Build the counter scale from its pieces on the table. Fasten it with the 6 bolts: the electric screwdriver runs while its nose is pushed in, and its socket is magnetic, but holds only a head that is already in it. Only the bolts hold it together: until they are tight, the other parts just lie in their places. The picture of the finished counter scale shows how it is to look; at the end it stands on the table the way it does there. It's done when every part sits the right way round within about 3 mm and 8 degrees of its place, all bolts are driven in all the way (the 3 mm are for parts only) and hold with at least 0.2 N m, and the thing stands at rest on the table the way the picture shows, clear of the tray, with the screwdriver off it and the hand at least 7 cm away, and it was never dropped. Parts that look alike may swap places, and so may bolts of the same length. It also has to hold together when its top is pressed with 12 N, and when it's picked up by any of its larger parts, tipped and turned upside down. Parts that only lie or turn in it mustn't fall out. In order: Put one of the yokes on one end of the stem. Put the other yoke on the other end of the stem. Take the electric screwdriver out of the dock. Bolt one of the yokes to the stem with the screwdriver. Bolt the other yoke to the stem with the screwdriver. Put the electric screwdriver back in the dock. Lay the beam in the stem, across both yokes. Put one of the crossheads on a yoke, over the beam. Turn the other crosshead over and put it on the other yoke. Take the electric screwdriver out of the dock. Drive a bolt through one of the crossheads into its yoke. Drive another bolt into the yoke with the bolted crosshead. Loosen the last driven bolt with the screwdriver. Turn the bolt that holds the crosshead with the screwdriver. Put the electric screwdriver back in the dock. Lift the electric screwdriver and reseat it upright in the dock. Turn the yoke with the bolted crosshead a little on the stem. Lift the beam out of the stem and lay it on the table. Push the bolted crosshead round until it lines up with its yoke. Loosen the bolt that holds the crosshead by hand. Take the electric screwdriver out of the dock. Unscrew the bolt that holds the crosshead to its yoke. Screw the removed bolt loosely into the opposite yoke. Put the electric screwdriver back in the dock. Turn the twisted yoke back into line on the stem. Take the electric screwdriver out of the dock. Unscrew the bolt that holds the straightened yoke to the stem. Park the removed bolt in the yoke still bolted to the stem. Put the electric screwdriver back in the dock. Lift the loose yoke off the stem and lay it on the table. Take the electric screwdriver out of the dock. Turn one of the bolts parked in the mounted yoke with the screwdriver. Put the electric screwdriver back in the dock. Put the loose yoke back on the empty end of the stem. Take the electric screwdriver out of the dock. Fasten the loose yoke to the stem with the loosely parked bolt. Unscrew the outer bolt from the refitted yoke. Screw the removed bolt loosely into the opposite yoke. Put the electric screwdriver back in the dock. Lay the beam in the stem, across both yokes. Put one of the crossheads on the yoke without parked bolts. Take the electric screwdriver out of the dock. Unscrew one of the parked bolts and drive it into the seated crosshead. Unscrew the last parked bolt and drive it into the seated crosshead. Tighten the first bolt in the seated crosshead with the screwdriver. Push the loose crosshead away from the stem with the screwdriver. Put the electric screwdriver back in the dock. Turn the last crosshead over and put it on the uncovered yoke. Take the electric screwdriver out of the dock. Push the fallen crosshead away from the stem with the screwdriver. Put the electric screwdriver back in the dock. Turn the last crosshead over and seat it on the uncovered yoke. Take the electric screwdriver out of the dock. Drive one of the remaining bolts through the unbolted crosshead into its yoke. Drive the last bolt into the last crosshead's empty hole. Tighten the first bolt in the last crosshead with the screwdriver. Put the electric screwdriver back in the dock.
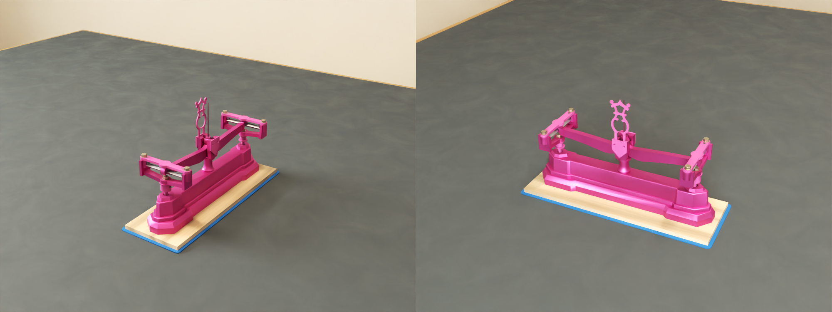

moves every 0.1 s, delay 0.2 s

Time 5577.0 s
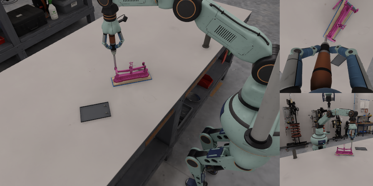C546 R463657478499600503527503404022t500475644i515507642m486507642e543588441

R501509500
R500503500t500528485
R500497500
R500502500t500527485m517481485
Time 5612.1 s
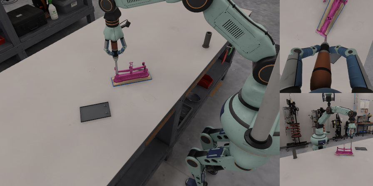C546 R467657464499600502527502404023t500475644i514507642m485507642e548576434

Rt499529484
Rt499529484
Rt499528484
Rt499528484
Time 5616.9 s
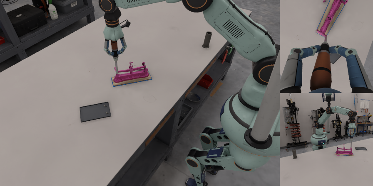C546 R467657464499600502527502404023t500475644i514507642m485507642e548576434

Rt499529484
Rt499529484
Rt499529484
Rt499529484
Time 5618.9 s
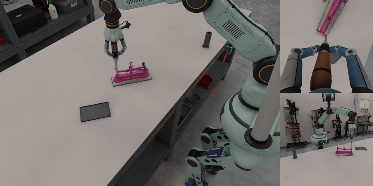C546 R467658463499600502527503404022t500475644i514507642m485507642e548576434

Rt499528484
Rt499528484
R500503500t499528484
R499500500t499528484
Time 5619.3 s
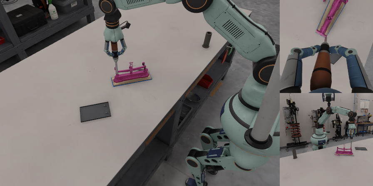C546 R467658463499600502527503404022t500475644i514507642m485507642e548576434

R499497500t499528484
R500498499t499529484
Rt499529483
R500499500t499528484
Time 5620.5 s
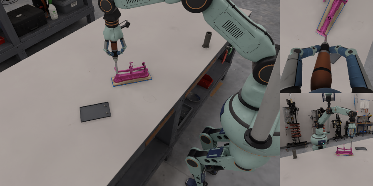C546 R467657463499600502527502404023t500475644i514507642m485507642e548576434

R501504499t499529483
R501508500t499528484
R501505500t499528484
R501498500t499528484
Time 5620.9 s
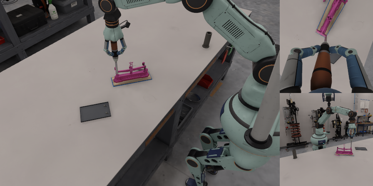C546 R467658463499600502527503404022t500475644i514507642m485507642e548576434

R500500500t499528484
R500508500t499529483
R500506500t499529483
R500498500t499528484
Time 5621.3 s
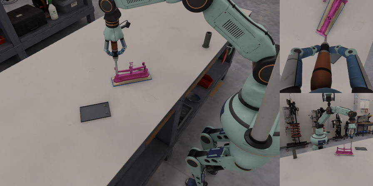C546 R467658463499600502527503404022t500475644i514507642m485507642e548576434

R500496500t499528484
Rt499529483
Rt499529483
Rt499529483
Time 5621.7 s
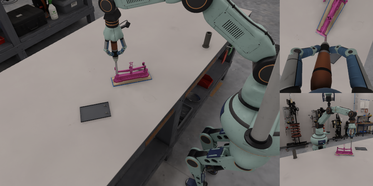C546 R467657463499600502527502404023t500475644i514507642m485507642e548576434

Rt499528484
Rt499528484
Rt499529483
Rt499529483
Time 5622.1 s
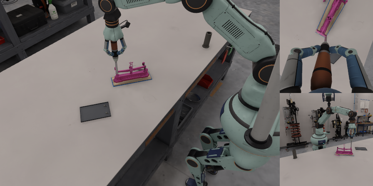C546 R467657463499600502527502404023t500475644i514507642m485507642e548576434

Rt499529483
R501500500t499528484
R501501500t499528484
R501506500t499529483
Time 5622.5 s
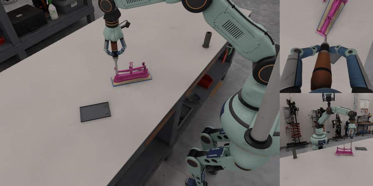C546 R467657463499600502527502404023t500475644i514507642m485507643e548576434

R501509500t499529483
R500503500t499528484
R500497500t499527485
R501502500t499530482i478490487m514477486
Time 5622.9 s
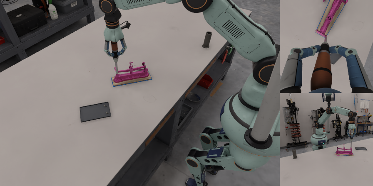C546 R467658463499600502527503404022t500475644i515507642m486508642e548576434

R501508499t499529483
R500503499t499528484i479490487m514476485
R500496499t499528484i478491487
R501496500t499527485i475495487m510474485
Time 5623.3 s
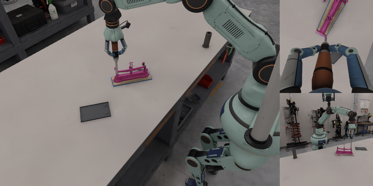C546 R467658463498600502528503404023t500475644i520503642m490510642e548576434

Rt499529483
Rt499530482m515475483
hold
Ri483488487m520478482
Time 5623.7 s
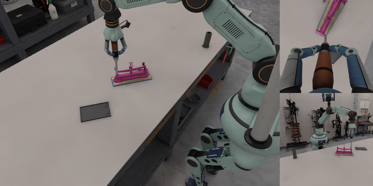C546 R467657463499600502527502404023t500475644i514508642m485508643e548576434

Rt499529483i484487487
Rt499529483m522479482
Rt499529483
R500500500t499529483
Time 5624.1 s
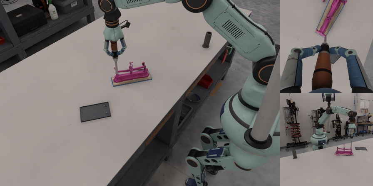C546 R467657463499600502527502404023t500476644i513509642m483507643e548576434

R500501500t499529483i484486488
R500505500t499529483
R500509500t499529483i485486488
R500505500t499528484
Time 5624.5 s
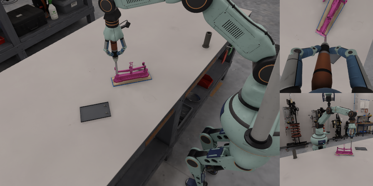C546 R467657463499600502527502404023t500476644i513508642m483507643e548576434

R500497500t499527485
R501496500t499528484i478492487m516475483
Rt499529483i477492487m515475483
Ri478492487
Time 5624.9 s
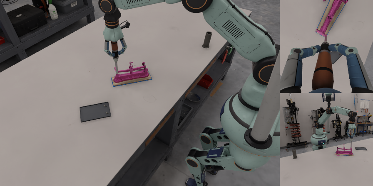C546 R467657463499600502528502404023t500475644i518504642m488510642e548576434

R500499500t499529483
hold
Rm518476482
hold
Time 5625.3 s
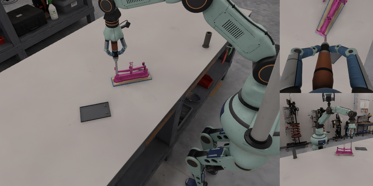C546 R467657463499600502527502404023t500476644i516506642m486509643e548576434

hold
Rt499529483m520476481
Rt499529483
Rm523478481
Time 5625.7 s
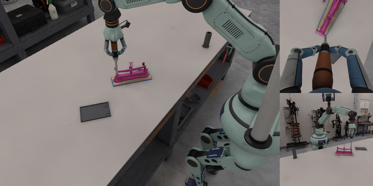C546 R467657463499600502527502404023t500476644i513509642m483507643e548576434

Rt499529484i484488488
Rt499529484
Rt499529484m523479481
Rt499528484i484487488
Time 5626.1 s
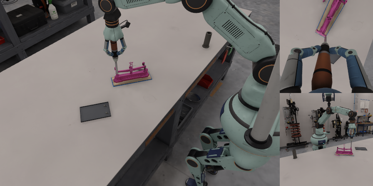C546 R467657463499600502527502404023t500476644i512509642m482507643e548576434

Rt499528484
Rt499528484m524479481
Rt499528484
Rt499528484m524480480
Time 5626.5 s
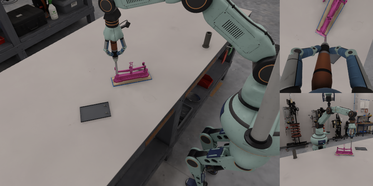C546 R467657463499600502527502404023t500476644i512509642m482507643e548576434

Rt499528484i485487488
Rt499528484
Rt499528484i485486488m525480480
Rt499528484
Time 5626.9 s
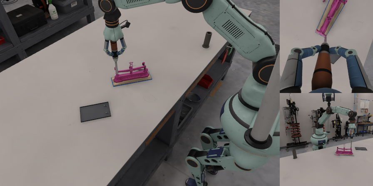C546 R467657463499600502527502404023t500476644i513509642m483507643e548576434

Rt499528484
Rt499528484
Rt499528484
Rt499528484
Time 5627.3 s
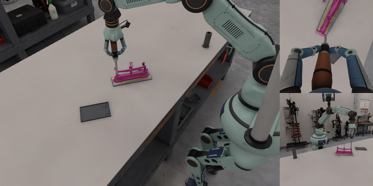C546 R467657463499600502527502404023t500476644i513508642m483507643e548576434

Rt499528484
Rt499528484m525480480
Rt499528484i485486488
Rt499528484
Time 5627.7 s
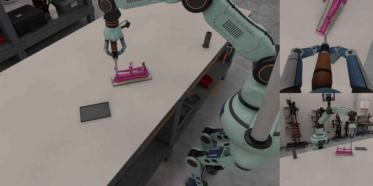C546 R467657463499600502527502404023t500476644i513508642m483507643e548576434

Rt499528484m526481479
Rt499528484
Rt499528484
Rt499528484
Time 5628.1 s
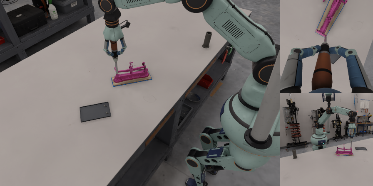C546 R467657463499600502527502404023t500476644i513508642m483508643e548576434

Rt499529484
Rt499528484i485486488
Rt499528484
Rt499528484
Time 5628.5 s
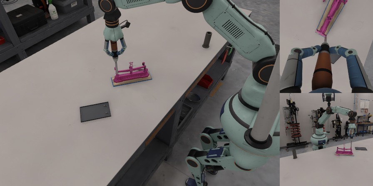C546 R467657463499600502527502404023t500476644i514508642m484508643e548576434

Rt499528484
Rt499528484
Rt499528484
Rt498528484
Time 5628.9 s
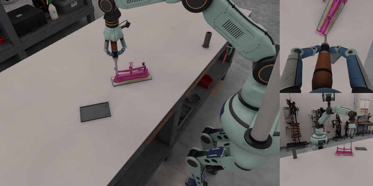C546 R467657463499600502527502404023t500476644i514508642m484508643e548576434

Rt498528484
Rt498528484
Rt498528484m526480479
Rt498528484
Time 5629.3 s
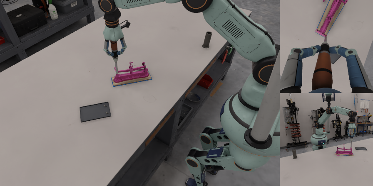C546 R467657463499600502527502404023t500476644i514508642m484508643e548576434

Rt498528484
Rt498528484
Rt498528484m526480478
Rt498528484
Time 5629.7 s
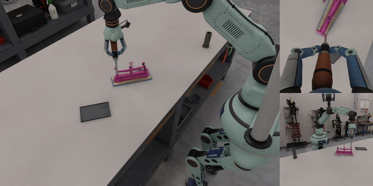C546 R467657463499600502527502404023t500476644i514508642m484508643e548576434

Rt498528484
Rt498528484
Rt498528484
Rt498528484
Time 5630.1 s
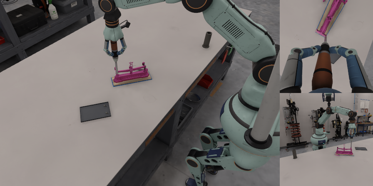C546 R467657463499600502527502404023t500476644i514508642m484508643e548576434

Rt498528484
Rt498528484
Rt498528484
Rt498528485
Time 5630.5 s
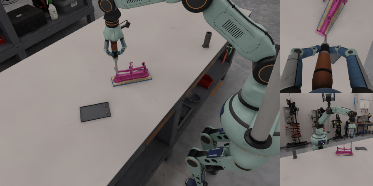C546 R467657463499600502527502404023t500476644i514508642m484508643e548576434

Rt498528485
Rt498528485
Rt498528484m527480478
Rt498528484
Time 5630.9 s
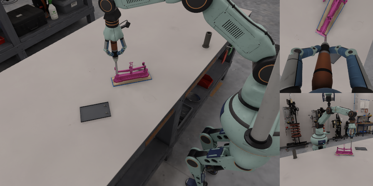C546 R467657463499600502527502404023t500476644i514508642m484508643e548576434

Rt498528484
Rt498528484
Rt498528484
Rt498528484
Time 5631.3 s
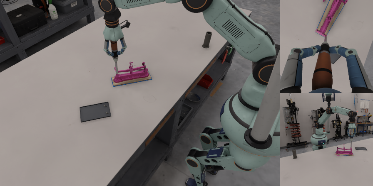C546 R467657463499600502527502404023t500476644i514508642m484508643e548576434

Rt498528484m527480477
Rt498528484
Rt498528484
Rt498528484
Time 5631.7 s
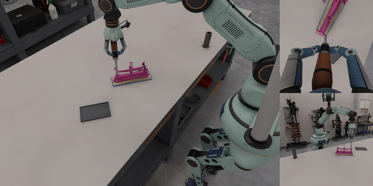C546 R467657463499600502527502404023t500476644i514508642m484508643e548576434

Rt498528485
Rt498528485
Rt498528485
Rt498528485
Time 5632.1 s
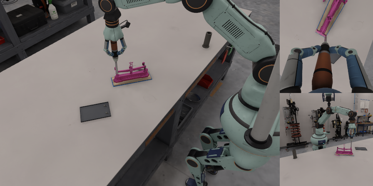C546 R467657463499600502527502404023t500476644i514508642m484508643e548576434

Rt498528485
Rt498528485
Rt498528485
Rt498528485
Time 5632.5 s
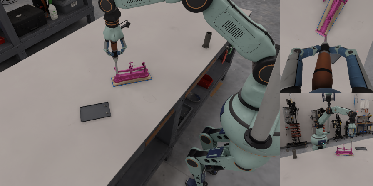C546 R467657463499600502527502404023t500476644i514508642m484508643e548576434

Rt498528485
Rt498528485
Rt498528485i484487488
Rt498528485
